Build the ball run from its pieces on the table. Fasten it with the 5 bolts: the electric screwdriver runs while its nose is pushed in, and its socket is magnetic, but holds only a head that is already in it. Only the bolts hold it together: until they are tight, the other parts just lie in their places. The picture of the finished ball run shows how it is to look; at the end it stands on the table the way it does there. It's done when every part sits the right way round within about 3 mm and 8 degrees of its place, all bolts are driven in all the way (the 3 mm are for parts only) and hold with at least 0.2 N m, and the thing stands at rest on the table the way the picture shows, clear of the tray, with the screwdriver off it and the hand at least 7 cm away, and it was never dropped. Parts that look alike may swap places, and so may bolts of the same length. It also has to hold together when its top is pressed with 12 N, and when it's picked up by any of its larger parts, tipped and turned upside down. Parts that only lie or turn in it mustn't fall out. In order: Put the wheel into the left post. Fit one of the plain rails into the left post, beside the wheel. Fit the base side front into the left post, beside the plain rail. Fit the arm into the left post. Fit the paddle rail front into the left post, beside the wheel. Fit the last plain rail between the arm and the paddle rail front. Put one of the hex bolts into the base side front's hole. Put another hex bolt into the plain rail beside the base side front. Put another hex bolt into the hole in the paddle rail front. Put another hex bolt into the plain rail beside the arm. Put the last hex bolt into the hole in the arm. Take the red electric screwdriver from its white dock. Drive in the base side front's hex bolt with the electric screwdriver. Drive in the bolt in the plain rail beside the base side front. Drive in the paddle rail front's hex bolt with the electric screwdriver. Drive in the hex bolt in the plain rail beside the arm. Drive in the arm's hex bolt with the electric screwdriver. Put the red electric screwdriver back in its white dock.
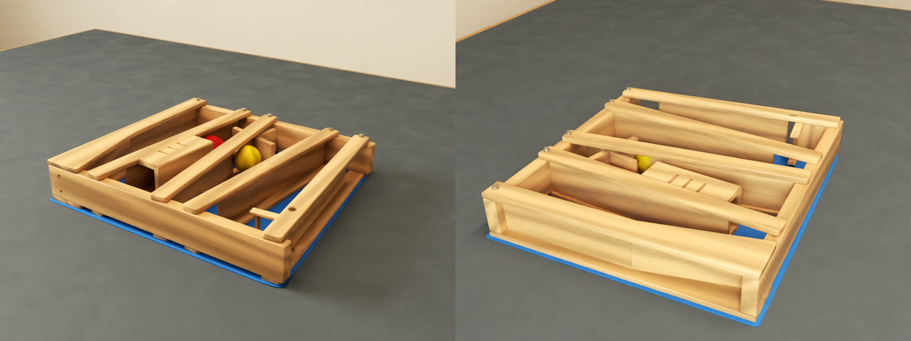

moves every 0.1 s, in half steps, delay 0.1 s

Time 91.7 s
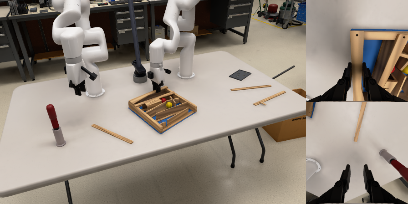C532 R403651524499600500466500406031e388566627 L497690592498600500560501420023e544564661

hold
L498508509
hold
L498506509
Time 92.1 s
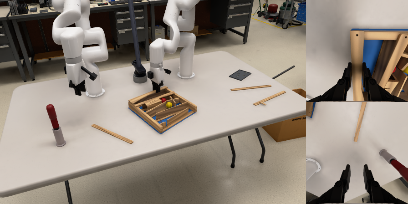C532 R403651524499600500466500406031e388566627 L497690593498600499560500420023e544564661

L496506509
hold
L496508509
L495508507
L497508505
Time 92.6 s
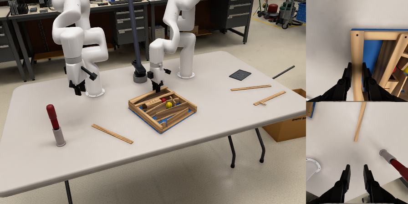C532 R403651524499600500466500406031e388566627 L497690593498600499560500420023e544564661

L498508502
L500506500502500500500
L500506498
L502506498
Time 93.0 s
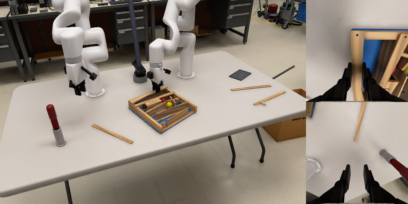C532 R403651524499600500466500406031e388566627 L497690592499600499560500420023e544565661

L500506498504498497500
L498504500
L496504503
L494504503
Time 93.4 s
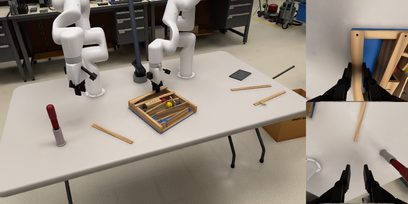C532 R403651524499600500466500406031e388566627 L497690592500600501560501420023e543565659

L496504501
L498504500502500500500
L500506502
L501506506
L501504508500500500500
